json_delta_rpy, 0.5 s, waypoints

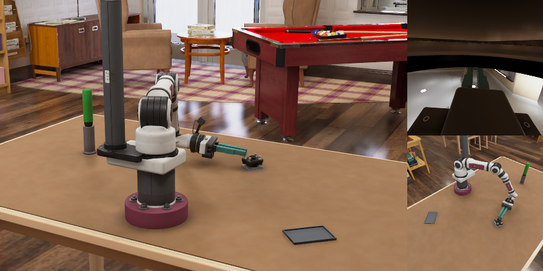R 483 -36 52, 21 -97 -11, 98 21 5, 8. Camera -1351 -843 701, 85 44 -28, 46 -89 1

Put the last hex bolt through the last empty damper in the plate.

{"arm": {"position": {"x": 0.0, "y": -0.1, "z": -3.3}, "grip": 0.00}}
